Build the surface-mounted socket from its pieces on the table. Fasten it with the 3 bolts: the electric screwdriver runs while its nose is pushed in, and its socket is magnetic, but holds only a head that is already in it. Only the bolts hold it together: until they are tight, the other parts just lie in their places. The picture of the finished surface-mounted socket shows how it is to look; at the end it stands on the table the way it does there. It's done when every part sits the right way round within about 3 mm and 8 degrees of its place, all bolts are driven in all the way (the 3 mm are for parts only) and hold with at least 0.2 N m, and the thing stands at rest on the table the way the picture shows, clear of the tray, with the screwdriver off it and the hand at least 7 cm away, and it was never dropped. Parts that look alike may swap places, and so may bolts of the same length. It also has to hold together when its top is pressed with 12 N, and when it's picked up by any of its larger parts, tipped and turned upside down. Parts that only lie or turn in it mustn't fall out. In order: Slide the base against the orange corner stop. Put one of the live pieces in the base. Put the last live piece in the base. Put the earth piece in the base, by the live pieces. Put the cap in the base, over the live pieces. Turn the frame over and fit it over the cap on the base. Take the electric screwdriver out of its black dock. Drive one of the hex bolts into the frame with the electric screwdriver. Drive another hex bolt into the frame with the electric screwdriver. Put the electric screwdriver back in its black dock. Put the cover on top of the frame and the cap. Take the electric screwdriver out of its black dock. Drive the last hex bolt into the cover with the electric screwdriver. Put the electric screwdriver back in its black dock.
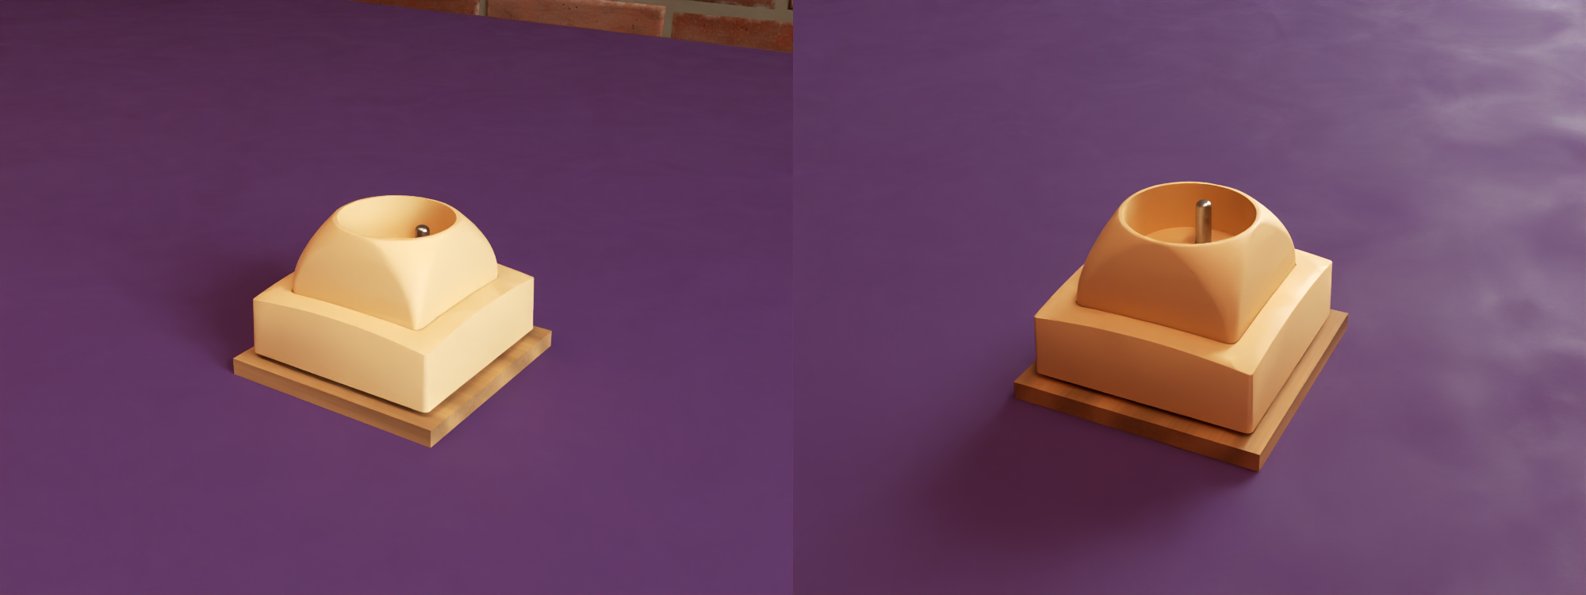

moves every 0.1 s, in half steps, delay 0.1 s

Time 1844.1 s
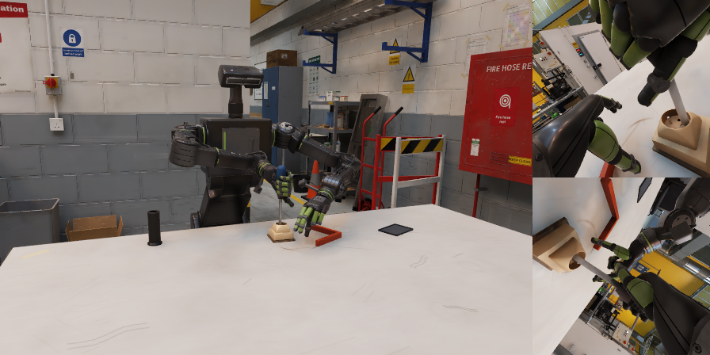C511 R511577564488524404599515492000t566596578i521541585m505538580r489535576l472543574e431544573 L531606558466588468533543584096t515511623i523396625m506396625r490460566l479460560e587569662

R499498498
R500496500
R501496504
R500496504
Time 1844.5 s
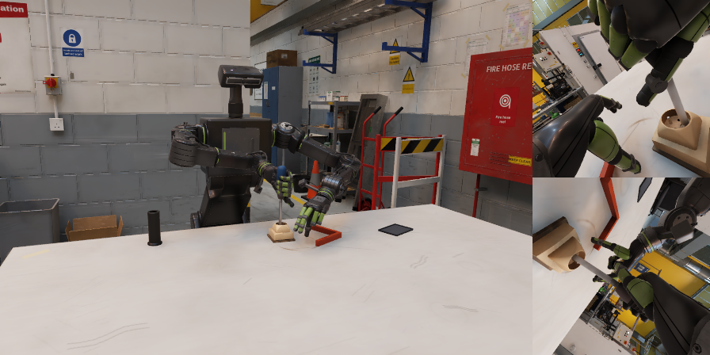C511 R511577564488525404598515492000t566596578i521541585m505538580r489535576l472543574e432544573 L531606558466588468533543584096t515511623i523396625m506396625r490460566l479460560e587569662

hold
R495496504
R494498502
R496498500
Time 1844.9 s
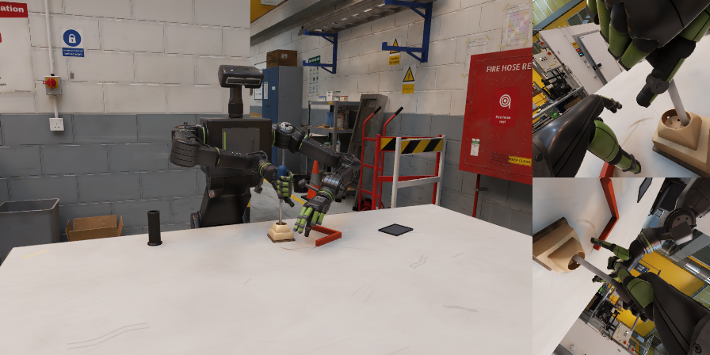C511 R511577565488524404598515492000t566596578i521541585m505538580r489535576l472543574e432544573 L531606558466588468533543584096t515511623i523396625m506396625r490460566l479460560e587569662

hold
R497498499
hold
R498498501
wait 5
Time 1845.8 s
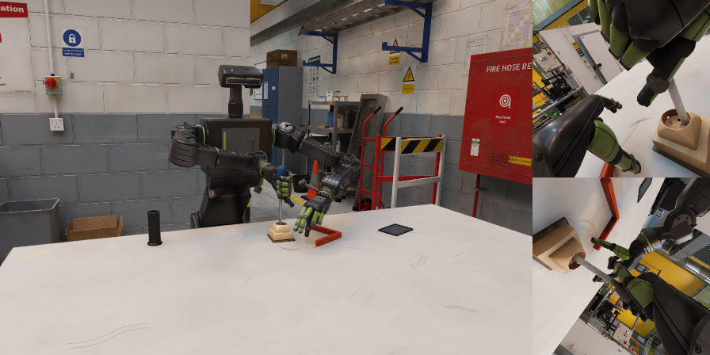C511 R511577564488525404598515492000t566596578i521541585m505538580r489535576l472543574e431544573 L531606558466588468533543584096t515511623i523396625m506396625r490460566l479460560e587569662

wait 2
Re472678534
hold
R486500492
R492494496
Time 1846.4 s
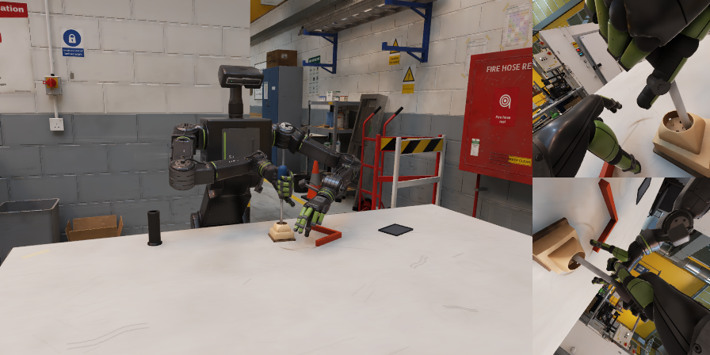C511 R511577565488526404599515492000t566596578i521541584m505538580r489535576l472543574e428566577 L531606558466588468533543584096t515511623i523396625m506396625r490460566l479460560e587569662

R498492501
hold
R496498501
hold
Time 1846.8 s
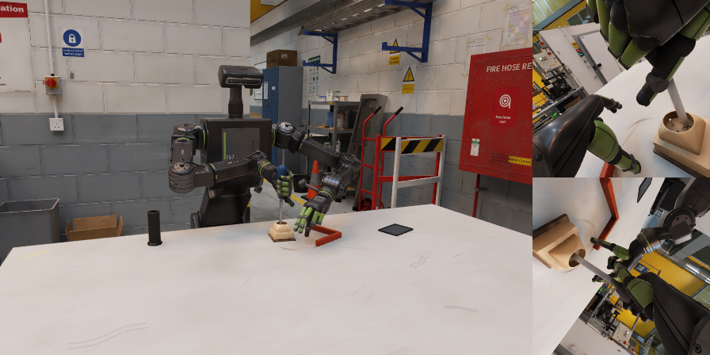C511 R511577564488524404598515492000t566596578i521541584m505538580r489535576l472543574e428566577 L531606558466588468533543584096t515511623i523396625m506396625r490460566l479460560e587569662

hold
R499496503
R499498503
hold
R498496501
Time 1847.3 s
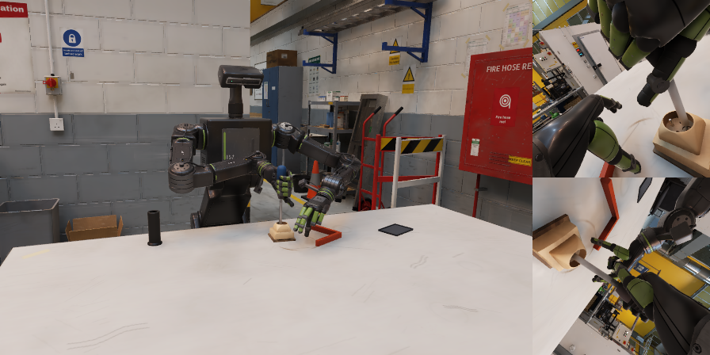C511 R511577565488524404598515492000t566596578i521541584m505538580r489535576l472543574e428566577 L531606558466588468533543584096t515511623i523396625m506396625r490460566l479460560e587569662

R498494501
hold
hold
hold
